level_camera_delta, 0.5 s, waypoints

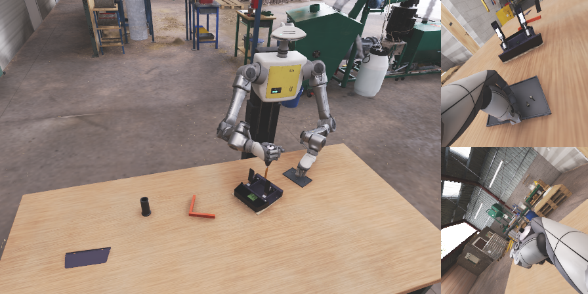R 323 780 1074, 99 -1 10, 10 -3 -99, 0, tips 22 61 116, 21 38 76, 6 37 76, -10 33 70. L 508 1126 1300, -8 100 5, 56 1 83, 0, tips 19 -44 120, 20 -59 121, 7 -47 75, -11 -44 67. Base. Camera 1892, 2 58 81, 100 -4 0

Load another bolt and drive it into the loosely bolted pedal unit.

R500500500500500501500t501507496i500508484m501509487r499511490 L499501500t500499500i500501500m500499496r500498496 B500500500
